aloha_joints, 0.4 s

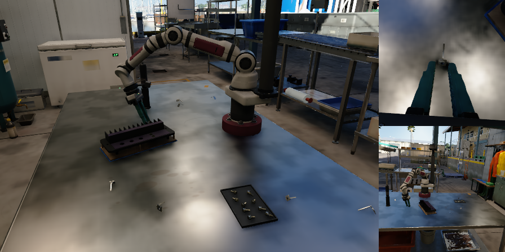R joints 27 64 63 -25 86 -24, 393 -193 18, -31 17 -94, 47 88 0, 21. Camera 518 965 480, -25 -88 -40, -96 29 -2
[0.463, 1.123, 1.107, -0.428, 1.508, -0.414, 0.27]

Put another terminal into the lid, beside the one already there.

[0.463, 1.133, 1.102, -0.426, 1.501, -0.410, 0.23]
